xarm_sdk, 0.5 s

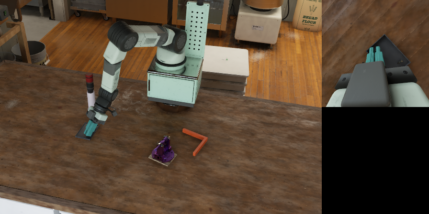R 389 -341 22, 47 -34 -81, -58 -82 1, 6. Camera 1693 292 1228, -79 -17 -59, -23 97 3
arm.set_servo_cartesian([389.3, -340.8, 21.6, 179.6, -35.6, -34.9])
arm.set_gripper_position(56)

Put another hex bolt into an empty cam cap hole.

arm.set_servo_cartesian([389.7, -312.4, 66.4, 179.7, -31.5, -40.5])
arm.set_gripper_position(0)
